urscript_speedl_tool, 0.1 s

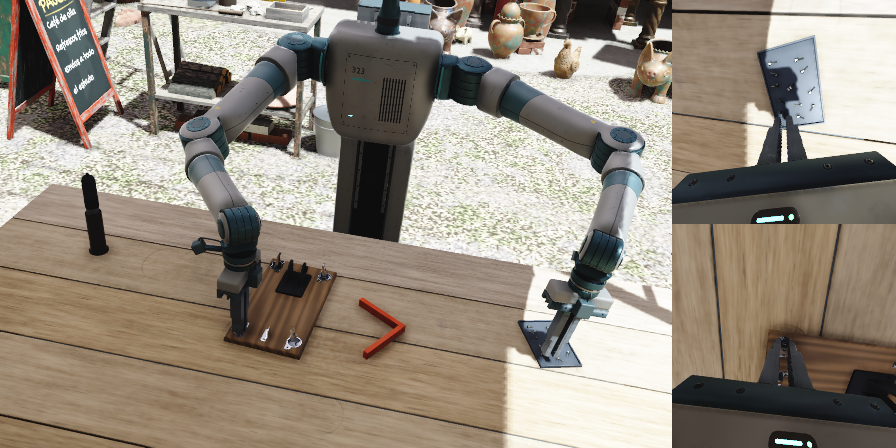R -137 952 1042, 0 100 0, 25 0 97, 13. L 543 947 1011, -15 99 -6, 99 15 3, 9. Base. Camera 982, 4 54 84, 100 -8 0

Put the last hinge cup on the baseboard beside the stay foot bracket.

speedl(in_tool([-0.001, 0.000, 0.007, -0.05, -0.05, 0.00]), a=5) # right
rq_move(200) # right
speedl(in_tool([0.000, 0.000, 0.000, 0.00, 0.00, 0.00]), a=5) # left
rq_move(236) # left
set_base([0.000, 0.000, 0.00])
